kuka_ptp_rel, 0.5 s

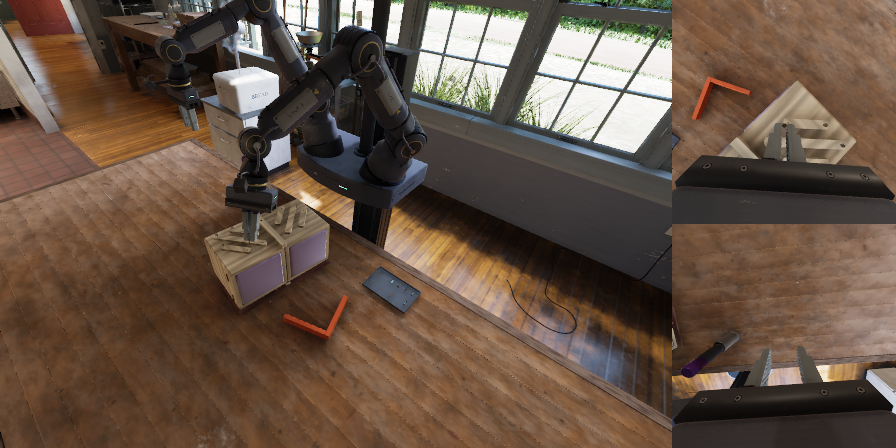R joints 20 18 3 86 -21 71 -11, 453 -400 291, 0 0 -100, 0 -100 0, 36. L joints -32 50 -24 80 -24 44 62, 610 109 209, 33 17 -93, 52 -85 3, 6. Torso joints 536. Base. Camera 900 605 725, -59 -47 -65, -65 76 5

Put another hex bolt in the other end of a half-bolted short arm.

L: PTP_REL {A1 0.69, A2 1.82, A3 0.63, A4 -1.53, A5 -0.05, A6 0.29, A7 -1.65}
L: GRIP(0.2)
